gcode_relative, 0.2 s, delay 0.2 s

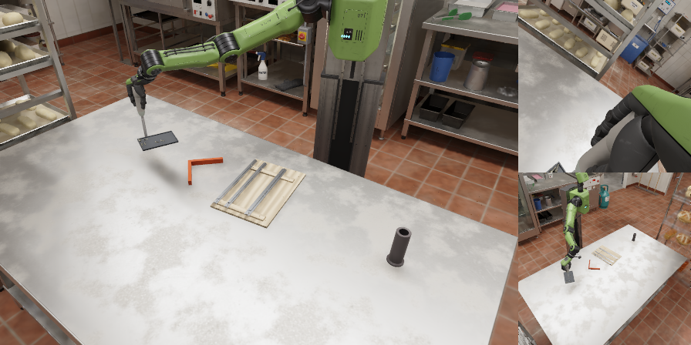R 401 -746 178, -5 -7 -100, -34 -93 8, 21, tips 17 17 124, 25 53 125, 9 54 125, -10 43 56. Base. Camera 1533 145 845, -76 -27 -59, -33 94 0

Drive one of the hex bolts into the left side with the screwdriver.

G91 G1 X2.9 Y-2.3 Z-1.4 A0.0 B0.1 C1.7 S5.7
